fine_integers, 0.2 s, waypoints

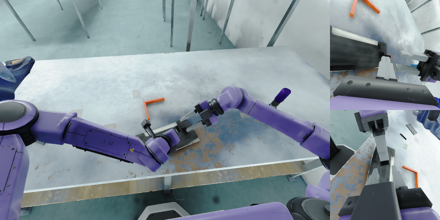R 444 -145 157, -4 79 -61, 75 43 50, 39. L 424 -89 143, 66 -43 -61, 5 -79 61, 0. Base. Camera 125 -11 676, 61 -8 -78, -14 -99 0
44418,-14487,15745,-10059,-23049,-10988,3905,42371,-8874,14323,23650,3577,8687,0,0,0,0

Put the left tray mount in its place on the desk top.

44464,-15542,16552,-10031,-23041,-10985,3905,42372,-8851,14338,23646,3586,8682,0,10,-2,-2
